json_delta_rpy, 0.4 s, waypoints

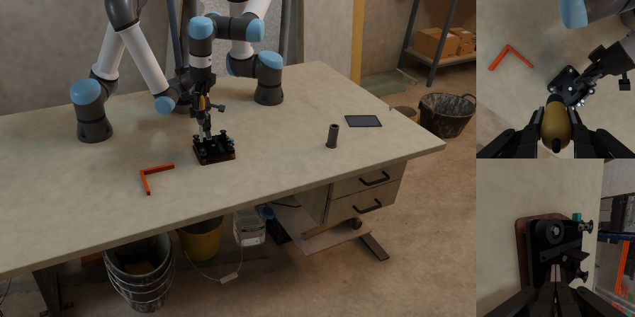R 341 -4 820, 72 -6 -69, 69 -5 72, 0. L 422 -59 1019, -7 -3 -100, -64 77 2, 34. Camera 1672 -469 1715, -74 33 -59, 40 91 1

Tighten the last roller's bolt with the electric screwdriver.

{"right": {"position": {"x": 1.0, "y": 0.2, "z": -4.0}, "rotation": {"roll": 0.7, "pitch": 0.6, "yaw": 0.1}}, "left": {"position": {"x": -76.4, "y": 0.7, "z": 0.8}, "rotation": {"roll": 0.4, "pitch": -0.4, "yaw": 0.0}, "grip": 0.29}}
